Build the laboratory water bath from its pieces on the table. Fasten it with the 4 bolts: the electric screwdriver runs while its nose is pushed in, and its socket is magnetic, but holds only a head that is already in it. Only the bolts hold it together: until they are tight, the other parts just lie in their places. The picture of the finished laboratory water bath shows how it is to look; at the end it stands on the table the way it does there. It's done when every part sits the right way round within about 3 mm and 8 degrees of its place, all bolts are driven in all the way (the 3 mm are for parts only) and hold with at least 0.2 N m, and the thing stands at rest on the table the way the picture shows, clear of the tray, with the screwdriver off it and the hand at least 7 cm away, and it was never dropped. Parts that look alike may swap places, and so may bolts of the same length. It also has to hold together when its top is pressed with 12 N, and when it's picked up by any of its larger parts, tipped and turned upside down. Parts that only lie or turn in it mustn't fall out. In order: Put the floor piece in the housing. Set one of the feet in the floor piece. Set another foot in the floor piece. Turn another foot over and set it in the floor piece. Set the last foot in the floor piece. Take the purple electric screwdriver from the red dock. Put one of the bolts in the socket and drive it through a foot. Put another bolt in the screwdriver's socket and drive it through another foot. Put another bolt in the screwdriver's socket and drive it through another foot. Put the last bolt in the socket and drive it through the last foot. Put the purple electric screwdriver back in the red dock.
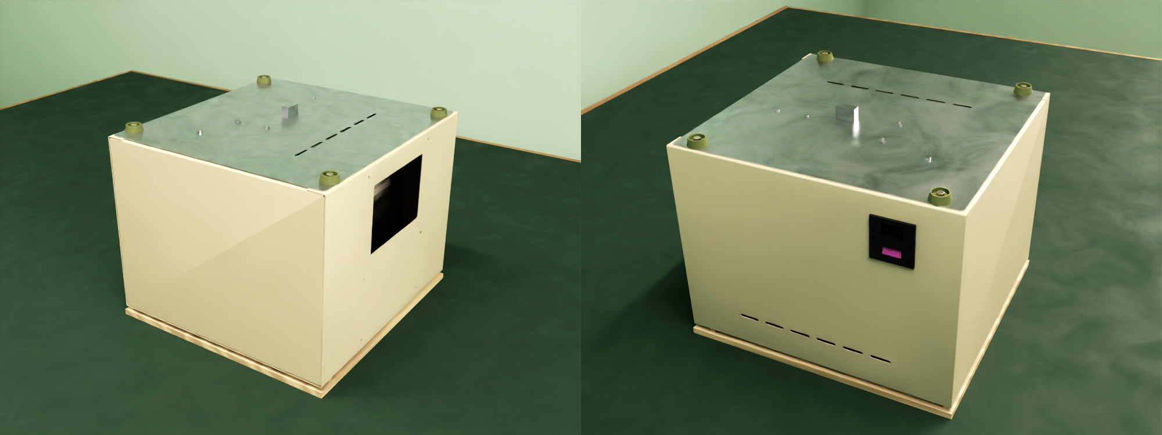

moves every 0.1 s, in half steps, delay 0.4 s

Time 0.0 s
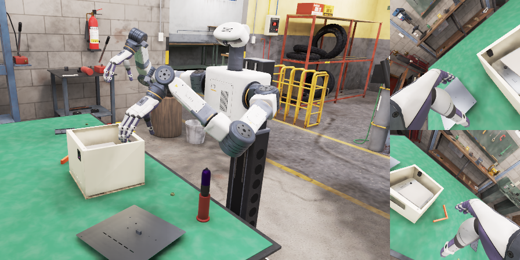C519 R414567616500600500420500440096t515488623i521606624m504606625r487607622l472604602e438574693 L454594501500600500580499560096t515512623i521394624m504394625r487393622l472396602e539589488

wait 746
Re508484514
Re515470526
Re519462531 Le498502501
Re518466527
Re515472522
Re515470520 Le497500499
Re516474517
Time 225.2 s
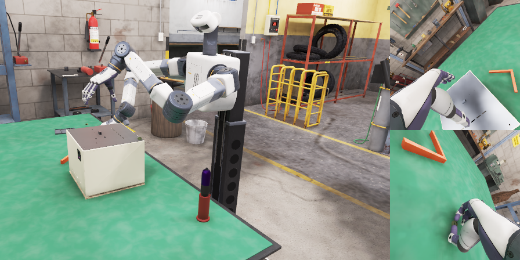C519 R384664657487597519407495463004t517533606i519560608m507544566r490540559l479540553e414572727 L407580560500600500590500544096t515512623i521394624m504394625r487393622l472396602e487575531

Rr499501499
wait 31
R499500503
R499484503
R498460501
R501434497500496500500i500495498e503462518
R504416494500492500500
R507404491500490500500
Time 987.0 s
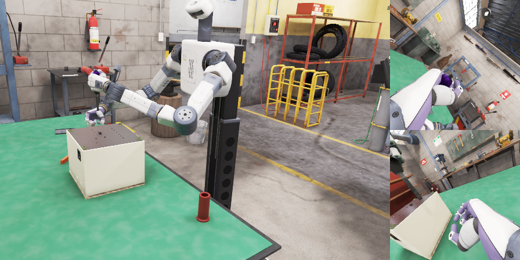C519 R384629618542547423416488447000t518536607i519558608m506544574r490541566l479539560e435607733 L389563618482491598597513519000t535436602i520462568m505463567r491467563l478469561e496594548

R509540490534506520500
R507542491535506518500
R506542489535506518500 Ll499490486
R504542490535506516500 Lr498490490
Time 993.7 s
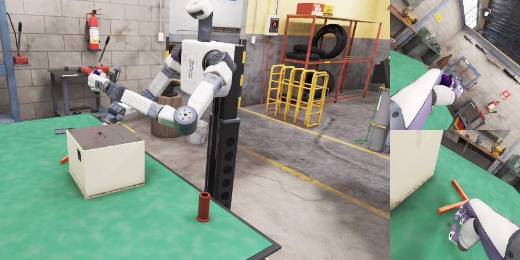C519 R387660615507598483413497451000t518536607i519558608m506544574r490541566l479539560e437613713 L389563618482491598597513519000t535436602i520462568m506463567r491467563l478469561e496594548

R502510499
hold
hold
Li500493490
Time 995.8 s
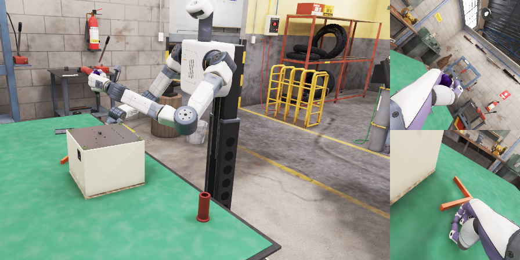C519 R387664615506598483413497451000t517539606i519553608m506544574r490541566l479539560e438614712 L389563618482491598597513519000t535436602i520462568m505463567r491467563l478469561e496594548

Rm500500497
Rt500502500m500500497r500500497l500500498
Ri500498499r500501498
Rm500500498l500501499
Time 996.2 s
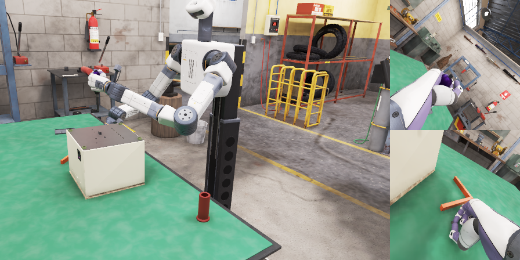C519 R387664615506598483413497451000t517539605i519552608m506544572r490541565l479539558e438614712 L389563618482491598597513519000t535436602i520462568m505463567r491467563l478469561e496594548

R500498500l500501499 Lm500491491
R500492500
R500484500
R499478498
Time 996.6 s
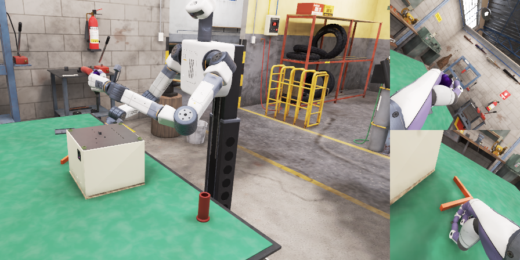C519 R387664615506598483413497451000t518539605i519552608m506544569r490541561l479539556e438614712 L389563618482491598597513519000t535436602i520462568m505463567r491467563l478469561e496594548

R499476498
R499476498
R500480500
R500490500
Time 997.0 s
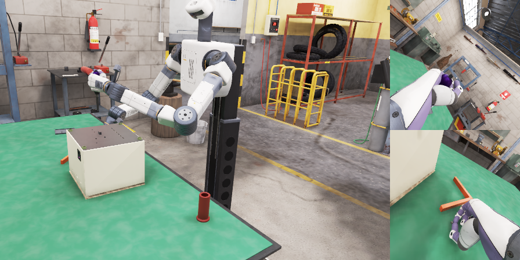C519 R387662615507598483413497451000t517539606i519552608m506544568r490541561l478540555e437614712 L389563618482491598597513519000t535436602i520462568m505463567r491467563l478469561e496594548

hold
Li501493491
hold
hold
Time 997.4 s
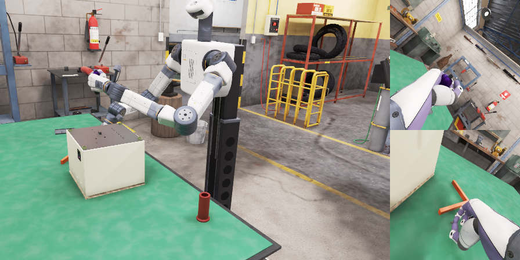C519 R387659614506598483413497451000t517539606i519552608m506544568r490541561l478540555e437613712 L389563618482491598597513519000t535436602i520462568m505463567r491467563l478469561e496594548

hold
hold
Lm501490492
hold
hold
hold
Lm500491491
hold
Lm499491491
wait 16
Li501494490
hold
hold
hold
hold
hold
Li500493490
R500498500497500499500 L501498502498502501500
R499488503486496497500e495494524 L503488512498510501500
R498476505474492494500 L504476524500520500500
R498468510466492490500 L502466536500528500500e460482512
R498464510461492490500 L502462542497534499500
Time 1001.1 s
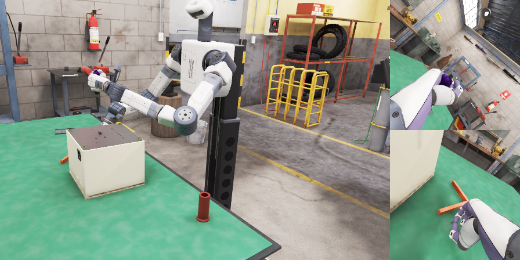C519 R387658614507598482413497451000t517539606i519552608m506544568r490541561l478540555e437613713 L389563618483491598597513518000t535436602i520462568m505463567r491467563l478469561e495594548

R500464504462490487500 L502460540497536499500
R499464503462490486500 L502460536498536501500
R498466501463490483500 L502466532498530501500
R497466503463490483500 L502470525498524501500
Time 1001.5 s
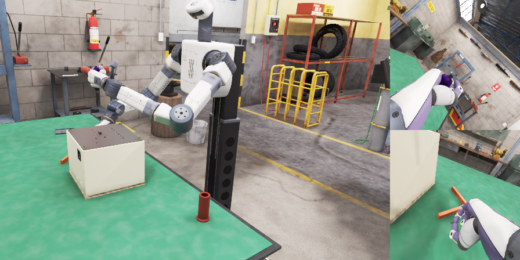C519 R387653614512593466415492448000t517539606i519552608m506544568r490541561l478540555e436612719 L390559623497490599599513505000t535436602i520462568m505463567r491467563l478469561e491593550

R498464505465490482500 L501482517500514500500
R499466507466492480500
R498466505467492477500 Li501493491
R496464502467492477500 L501498497498500501500
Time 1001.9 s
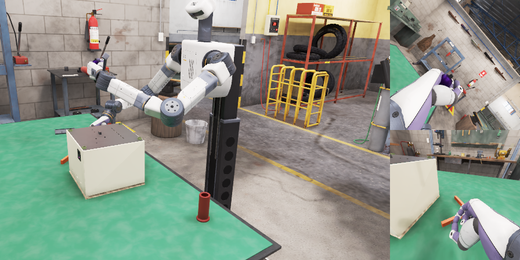C519 R387645614526578442418486444000t517539606i519552608m506544568r490541561l478540555e433607729 L391551631521491597597513480000t535436602i520462568m505463567r491467563l478469561e479587556

R496464502467490477500
R499466503468490474500 Lm500491491
R499464503468490474500
R498466501470490474500
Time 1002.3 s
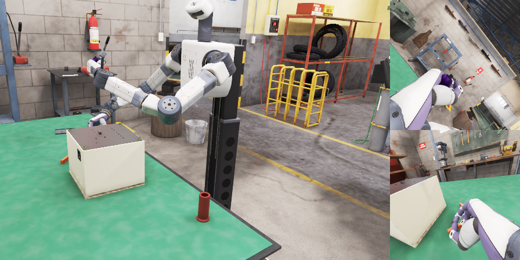C519 R387638614537561430419485443000t517539606i519552608m506544568r490541561l478540555e431604732 L391550631523490597597513478000t535436602i520462568m505463567r491467563l478469561e478586557

R500468500471490471500
R500470500473490470500
R502470499474490469500
R501472497474490469500
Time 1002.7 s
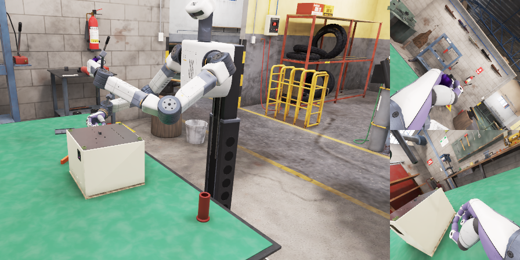C519 R387629615552534422421486441000t517539606i519552608m506544568r490541561l478540555e436610727 L392550631524491597597513478000t535436602i520462568m505463567r491467563l478469561e478586557

R499482498476490469500
R499496498478492468500
R502510499480492467500
R503520503481492471500
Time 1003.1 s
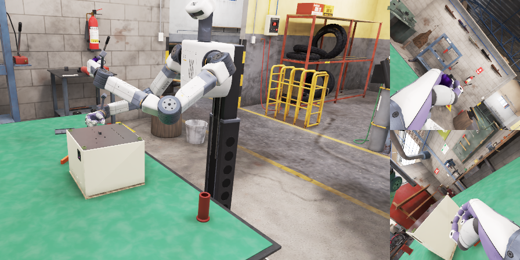C519 R388623614561511421422490438000t517539606i519552608m506544568r490541561l478540555e438613722 L391550631524491597597513478000t535436602i520462568m505463567r491467563l478469561e478586557

R503516503488494481500
R501508502
hold
hold
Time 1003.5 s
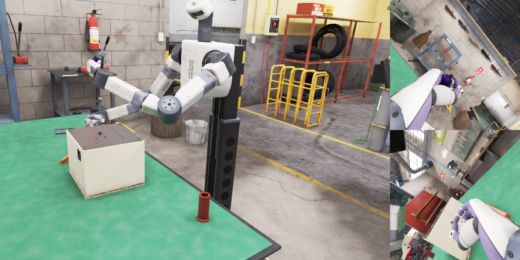C519 R388622614565485425424498435000t517539606i519552608m506544568r490541561l478540555e439615715 L391550631523491597597513478000t535436602i520462568m505463567r491467563l478469561e478586557

Rt501502499
hold
hold
hold
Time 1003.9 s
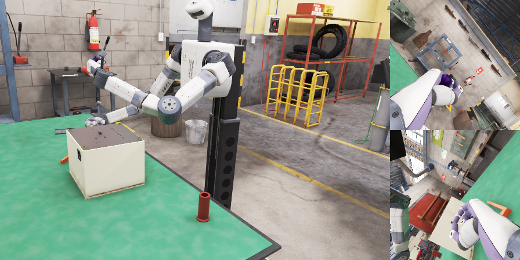C519 R388623615565478427425499433000t517539606i519552608m506544568r490541561l478540555e440616712 L392550631524491597597513478000t535436602i520462568m505463567r491467563l478469561e478586557

hold
hold
hold
Li501494490
hold
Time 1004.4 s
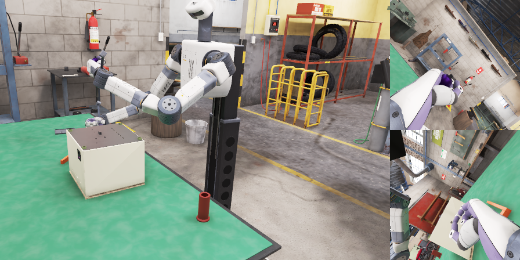C519 R388623615565479427425499433000t518539606i519552608m506544568r490541561l478540555e439616712 L392550631524491597597513478000t535436602i520462568m505463567r491467563l478469561e478586557

Rt500502499
hold
hold
hold
hold
hold
hold
hold
Li501493491
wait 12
Lm500490492
hold
hold
hold
hold
hold
hold
Lm500491491
hold
hold
hold
hold
hold
Li500493491
hold
hold
hold
Lm499491491
hold
hold
hold
hold
hold
hold
Lm500491491
Rt499502499 Li501494490
hold
hold
Rt500502499
Ll500489486
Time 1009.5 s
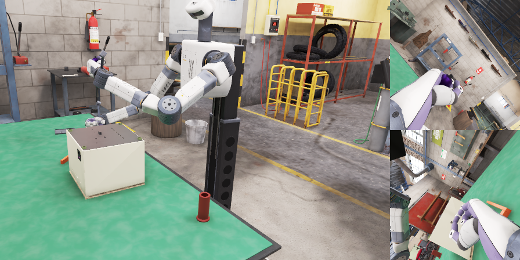C519 R388623615565479427425499433000t518539606i519552608m506544568r490541561l478540555e439616712 L392550631524491597597513478000t535436602i520462568m505463567r491467563l478469561e478586557

hold
hold
hold
R500492500500494500500 L503508501500502500500
R500474500501484502500 L504526500500508500500r499489491
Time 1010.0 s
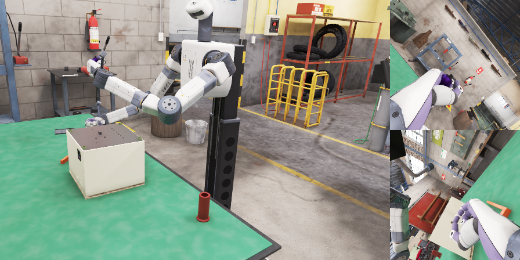C519 R388623615565479427425499433000t517539606i519552608m506544568r490541561l478540555e439616712 L392550631524491597597513478000t535436602i520462568m505463567r491467563l479469561e478586557

R498456496501472502500e452466489 L506544500500514500500i501493491m500490492
R497444493499466503500 L506556500498518501500
R498444494498468501500 L504554500498516501500l499490487
R499454498498478501500 L504544498498510501500
R502472499 L502526499500506500500
R503486501 L503510501m500491491
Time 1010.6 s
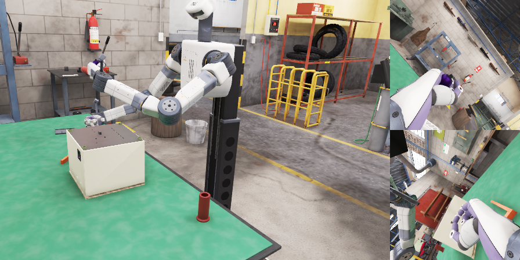C519 R388618615574479436435499424000t517539606i519552608m506544568r490541561l478540555e432610709 L393556631529490595595513472000t535436602i520462568m505463567r491467563l479469561e478589560

hold
Ri500498500
hold
hold
